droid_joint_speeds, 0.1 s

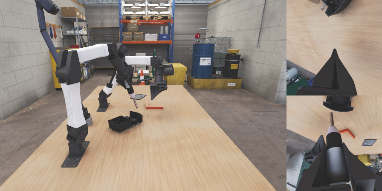R joints 56 -2 84 61 96 -13, 284 -20 241, 42 43 -80, -87 45 -22, 36. L joints 21 40 49 81 60 6, 426 61 148, -4 -52 -85, 31 81 -51, 0. Camera 368 -1014 498, 0 96 -30, 100 -1 -1

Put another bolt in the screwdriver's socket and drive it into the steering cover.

[0.20, -0.25, 0.38, -0.53, 0.19, -0.36, 0.65, -0.33, 0.26, -0.63, 0.44, 0.16, -0.31, 1.00]
